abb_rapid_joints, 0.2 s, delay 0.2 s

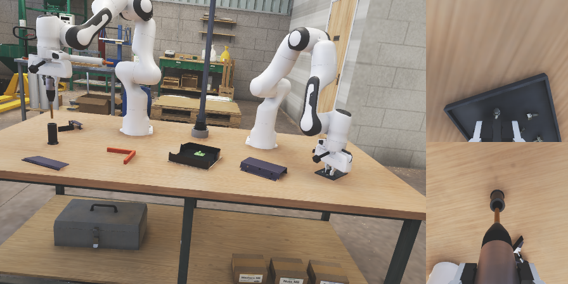R joints -15 -17 -29 142 -10 53 -25, 372 -676 284, 0 0 -100, -22 -97 0, 37. L joints -34 24 -1 144 3 12 75, 432 623 23, 0 0 -100, -92 -39 0, 8. Camera 1781 46 527, -95 2 -30, -1 99 10
T_ROB_R: MoveAbsJ [-15.4,-16.5,-29.5,141.9,-9.9,52.9,-24.7], vmax, fine, tool0;
T_ROB_R: g_MoveTo 37.1;
T_ROB_L: MoveAbsJ [-33.5,24.4,-1.3,143.6,3.2,12.0,75.3], vmax, fine, tool0;
T_ROB_L: g_MoveTo 7.5;

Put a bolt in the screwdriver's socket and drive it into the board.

T_ROB_R: MoveAbsJ [-15.4,-16.6,-29.5,141.9,-9.9,53.1,-24.7], vmax, fine, tool0;
T_ROB_R: g_MoveTo 27.1;
T_ROB_L: MoveAbsJ [-33.6,25.4,-1.1,143.3,3.5,11.4,75.3], vmax, fine, tool0;
T_ROB_L: g_MoveTo 8.8;
